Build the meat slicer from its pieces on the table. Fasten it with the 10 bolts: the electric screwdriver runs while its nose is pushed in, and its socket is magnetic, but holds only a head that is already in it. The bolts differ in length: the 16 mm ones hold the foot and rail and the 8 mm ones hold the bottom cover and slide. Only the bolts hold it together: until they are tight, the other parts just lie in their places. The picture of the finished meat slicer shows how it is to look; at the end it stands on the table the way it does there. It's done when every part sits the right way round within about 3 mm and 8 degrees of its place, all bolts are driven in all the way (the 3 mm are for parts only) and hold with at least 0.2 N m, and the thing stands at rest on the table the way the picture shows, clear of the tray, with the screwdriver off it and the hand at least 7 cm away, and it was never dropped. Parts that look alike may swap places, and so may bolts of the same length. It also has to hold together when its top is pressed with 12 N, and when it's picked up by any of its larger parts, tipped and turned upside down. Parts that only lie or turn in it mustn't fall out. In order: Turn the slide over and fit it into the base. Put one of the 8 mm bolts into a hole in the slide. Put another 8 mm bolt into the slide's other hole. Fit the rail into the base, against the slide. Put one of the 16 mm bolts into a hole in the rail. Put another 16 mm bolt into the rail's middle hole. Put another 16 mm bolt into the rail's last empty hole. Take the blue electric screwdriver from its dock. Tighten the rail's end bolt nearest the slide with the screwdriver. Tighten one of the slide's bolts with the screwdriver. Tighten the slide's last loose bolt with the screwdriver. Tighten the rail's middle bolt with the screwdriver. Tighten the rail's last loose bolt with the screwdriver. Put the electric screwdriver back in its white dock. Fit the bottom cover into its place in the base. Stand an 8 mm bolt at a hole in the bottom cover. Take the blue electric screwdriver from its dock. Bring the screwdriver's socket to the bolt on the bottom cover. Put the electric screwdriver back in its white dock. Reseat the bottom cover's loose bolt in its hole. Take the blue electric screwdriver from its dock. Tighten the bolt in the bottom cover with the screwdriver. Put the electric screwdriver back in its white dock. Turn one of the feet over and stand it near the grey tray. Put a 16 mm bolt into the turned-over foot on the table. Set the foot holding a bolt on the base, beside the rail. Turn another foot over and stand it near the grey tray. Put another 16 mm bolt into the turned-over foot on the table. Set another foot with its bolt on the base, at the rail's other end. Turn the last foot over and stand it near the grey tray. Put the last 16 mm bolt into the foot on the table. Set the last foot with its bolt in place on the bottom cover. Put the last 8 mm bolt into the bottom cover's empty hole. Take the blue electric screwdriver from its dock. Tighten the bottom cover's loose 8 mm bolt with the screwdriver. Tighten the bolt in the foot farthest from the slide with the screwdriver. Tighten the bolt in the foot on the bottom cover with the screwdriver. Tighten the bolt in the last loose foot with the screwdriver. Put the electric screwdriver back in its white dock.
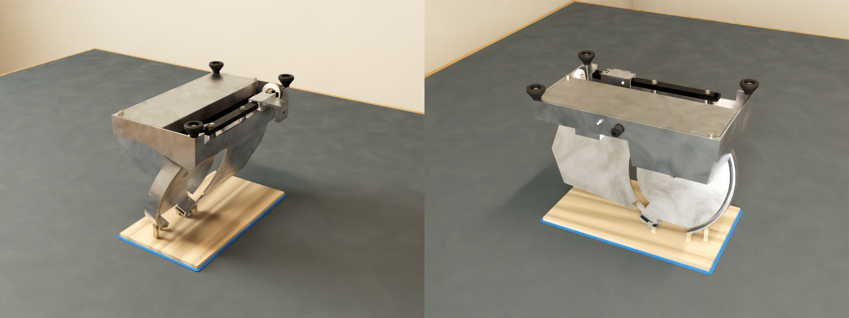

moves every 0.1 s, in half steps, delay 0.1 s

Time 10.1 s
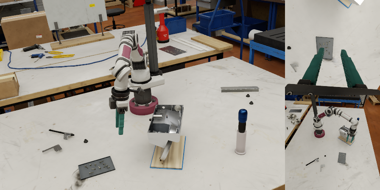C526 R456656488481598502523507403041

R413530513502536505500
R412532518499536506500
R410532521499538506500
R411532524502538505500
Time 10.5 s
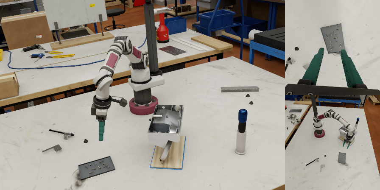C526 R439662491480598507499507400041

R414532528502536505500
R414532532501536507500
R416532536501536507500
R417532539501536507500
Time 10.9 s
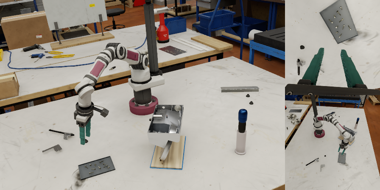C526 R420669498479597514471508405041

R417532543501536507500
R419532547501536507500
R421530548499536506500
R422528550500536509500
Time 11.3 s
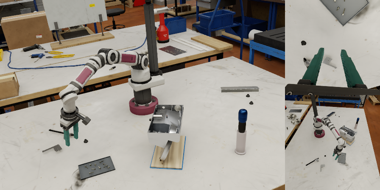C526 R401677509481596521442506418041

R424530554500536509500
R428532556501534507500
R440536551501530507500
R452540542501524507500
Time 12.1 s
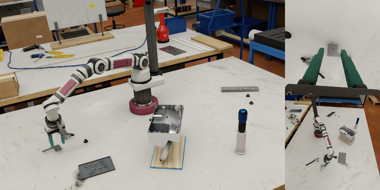C526 R381692525482595527419501441041

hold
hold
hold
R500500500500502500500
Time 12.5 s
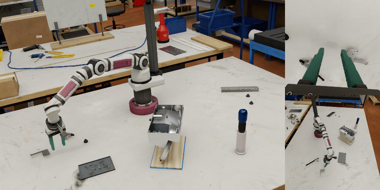C526 R381694526482595527419501441041

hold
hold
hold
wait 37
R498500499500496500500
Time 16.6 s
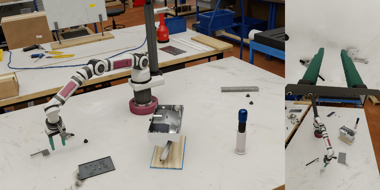C526 R381694526482595527419501442041

R496500498500492500500
R496498498499486497500
R494498499498480495500
R489498499497472494500
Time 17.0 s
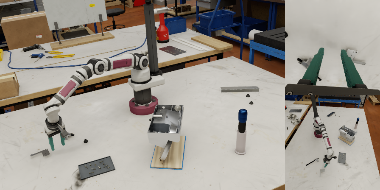C526 R380694525481595524425502434041

R489496499497466494500
R489494496497464494500
R489494496497464494500
R489496499496464495500
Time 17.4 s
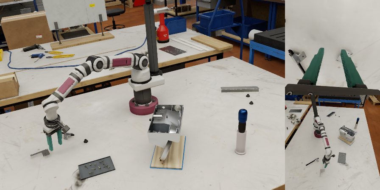C526 R377693524481597517445504416041

R488494498497464496522
R488492498497462496500
R488494498496462498500
R488492498496464500500
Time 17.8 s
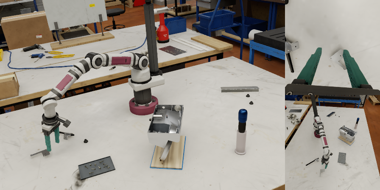C526 R374692524479597509471503404063

R488492498497464501500
R488492498497464501500
R488490498497464501500
R488490498498464504500
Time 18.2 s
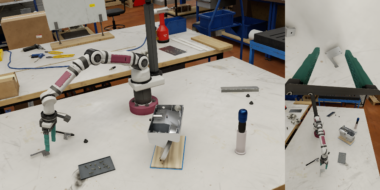C526 R372691523478597502494501400063

R487488499497464505500
R487488499497464505500
R487488499499464506500
R484488500499464506500
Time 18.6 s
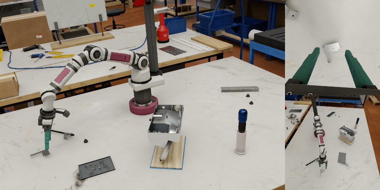C526 R368688522475596493525499403063

R484490500499464506500
R487498499499470506500
R488512500501476507500
R489524499499484506500
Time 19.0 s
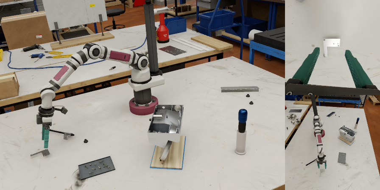C526 R365688522472595486547501412063

R492532498498492504500
R494532499500496500500
R496524498500498500500
R498512499
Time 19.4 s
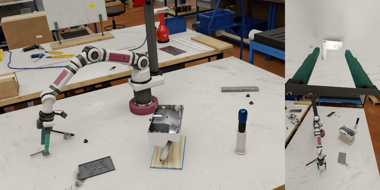C526 R364694521472595485551501414063

hold
R500500500
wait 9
R500502500
R498506499
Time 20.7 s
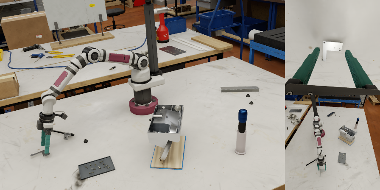C526 R364694521472595484551501414063

R496510498
R495514497
R494518499
R494520499
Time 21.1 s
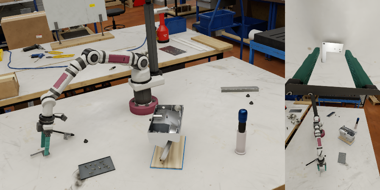C526 R363698521472595485551501414063

R495518497
R496514498
R496510498
R498506499
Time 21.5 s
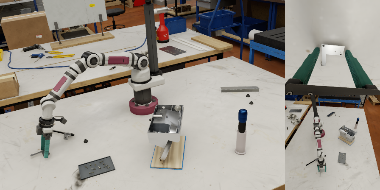C526 R362700520472595484551501414063

R500504500
hold
hold
R500500500500500500460
R500500500500500500460
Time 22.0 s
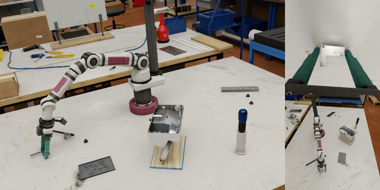C526 R362701520472595484551501414063

R500500500500500500460
R500500500500500500460
R500500500500500500490
R500500500500500500490
R500500500500500500490
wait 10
R500498500
R500496500
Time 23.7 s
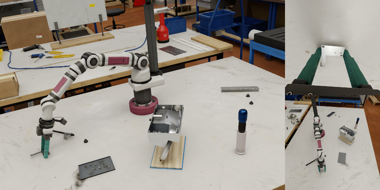C526 R362701520472595484551501414052

R500490500
R500480500
R499474502503496499500
R498470504503488499500
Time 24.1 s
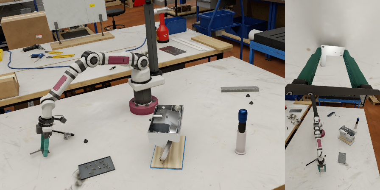C526 R362698520472595484551501414052

R497472505504482497500
R496480507504476497500
R495486509504470497500
R495490509504466497500
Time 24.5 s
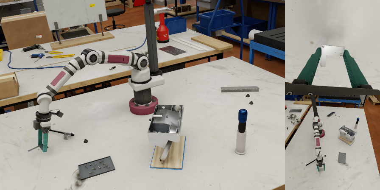C526 R361693522477596483566503425052

R495492509502464496500
R497492510501464498500
R499492506501464498500
R497490505499464497500
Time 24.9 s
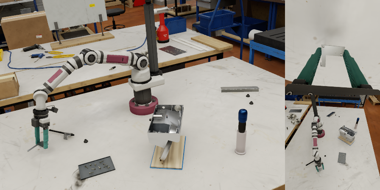C526 R361691523484596479584502446052

R495490504496466498500
R498490504496466500500
R498490504496466503500
R497494501495468502500
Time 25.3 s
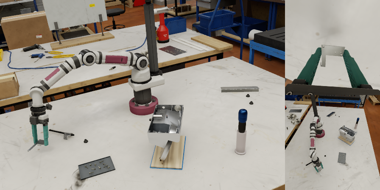C526 R361689524490596473594501467052

R498502499495472502500
R499516497496480503500
R498530495497488501500
R499540493
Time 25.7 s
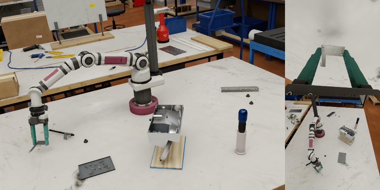C526 R360692523495595469599501485052

R498544495499498502500
R500538496
R499526497
R498516499
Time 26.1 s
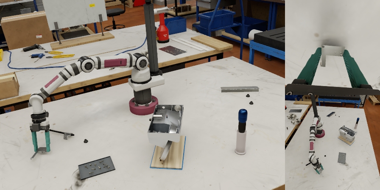C526 R361699522494595468599501486052

R498508499
R500506500
hold
hold
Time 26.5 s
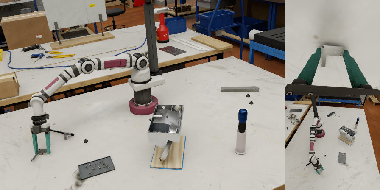C526 R360701522494595468599502486052

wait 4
R500502500501500498514
R500502500501500498511
R500502500500500500500
hold
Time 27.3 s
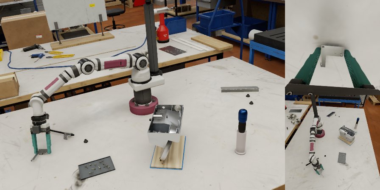C526 R360702522495595469599501486066

hold
hold
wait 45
R499496502
R501492503
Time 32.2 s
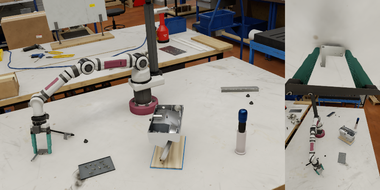C526 R360701522495595468599501486063

R502486505
R502480505
R502470505500502500500
R503466506501504498500
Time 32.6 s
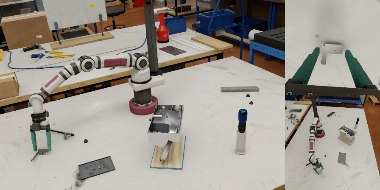C526 R360698523494595468599501486063

R504466505504510497500
R505474503505518496500
R508484502506526494500
R508494502508532493500
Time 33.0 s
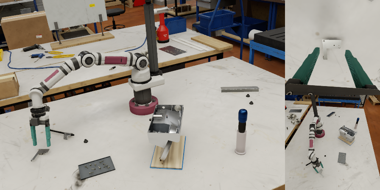C526 R361691524493596471597500476063

R509498500508534493500
R509500500507536495478
R509500500506536497500
R509498500506536497500
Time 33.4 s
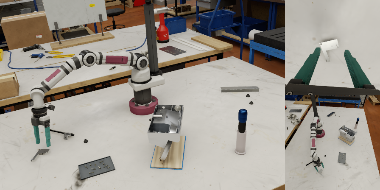C526 R363691524490597479587498451052

R509498500505536498500
R506498501507536499500
R506498501504536500500
R506496501504536500500
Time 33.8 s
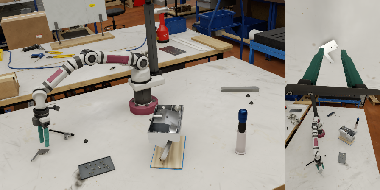C526 R364691525486598486571500429041

R504494500504538502500
R505494498503538504500
R505494498503536504500
R503494499503536504500
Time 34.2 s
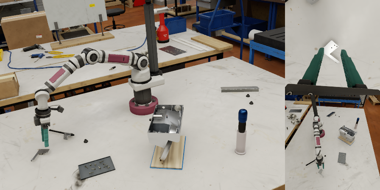C526 R365689525481598494545503411041

R503494499502536505500
R504494497499536506500
R504492497498536508500
R504492497498536508500
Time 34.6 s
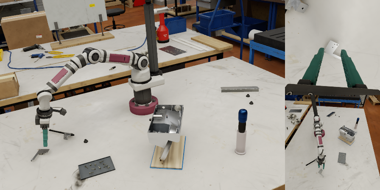C526 R366688525476597499522504403041

R505492496498536508500
R502494496498534508500
R499504497496530507500
R499518497497522505500
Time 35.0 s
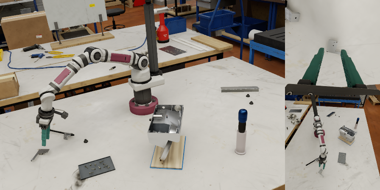C526 R366686525470595504496503400041

R498528499498514504500
R496532500498508504500
R496530500
R497520501
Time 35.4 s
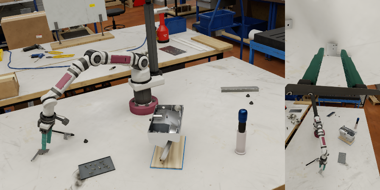C526 R366693525468595505486501401041

R499510502
hold
R500500500
hold
hold
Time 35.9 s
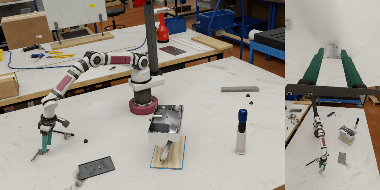C526 R365694525468595505487501401041

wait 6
R500504500
R497508501
R496512500
R495516502
R495520502
